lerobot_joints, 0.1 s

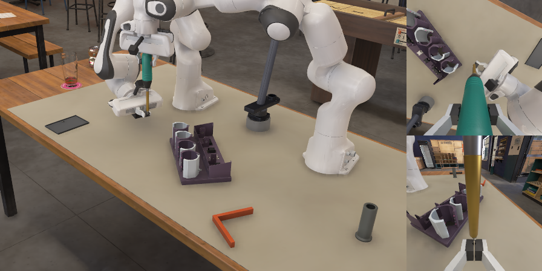R joints -19 18 14 152 91 73 11, 429 -212 118, 17 96 -22, 99 -17 0, 2. L joints 13 34 57 88 -31 74 96, 429 -201 326, 2 1 -100, 37 -93 0, 36. Camera 1479 1068 888, -65 -61 -46, -70 72 4
{"right_j1.pos": -19.2, "right_j2.pos": 17.9, "right_j3.pos": 13.7, "right_j4.pos": 152.2, "right_j5.pos": 90.8, "right_j6.pos": 73.1, "right_j7.pos": 10.5, "right_grip.pos": 2, "left_j1.pos": 13.3, "left_j2.pos": 34.2, "left_j3.pos": 56.8, "left_j4.pos": 87.7, "left_j5.pos": -30.6, "left_j6.pos": 74.4, "left_j7.pos": 95.8, "left_grip.pos": 45}

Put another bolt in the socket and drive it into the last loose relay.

{"right_j1.pos": -19.2, "right_j2.pos": 17.7, "right_j3.pos": 13.7, "right_j4.pos": 152.3, "right_j5.pos": 90.8, "right_j6.pos": 73.1, "right_j7.pos": 10.6, "right_grip.pos": 0, "left_j1.pos": 13.4, "left_j2.pos": 34.3, "left_j3.pos": 56.7, "left_j4.pos": 87.7, "left_j5.pos": -30.7, "left_j6.pos": 74.3, "left_j7.pos": 95.9, "left_grip.pos": 33}
